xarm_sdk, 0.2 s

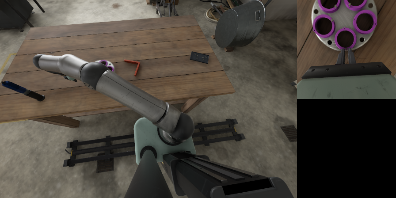R 463 533 52, 22 -31 -93, -81 -59 1, 10. Base. Camera -9 142 632, 40 -5 -91, -13 -99 0
arm.set_servo_cartesian([463.4, 532.6, 51.9, 179.6, -22.0, -53.9])
arm.set_gripper_position(78)
base.move(0.0, 0.0, 0.0)

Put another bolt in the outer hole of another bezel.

arm.set_servo_cartesian([463.4, 532.6, 60.4, 179.7, -22.0, -53.9])
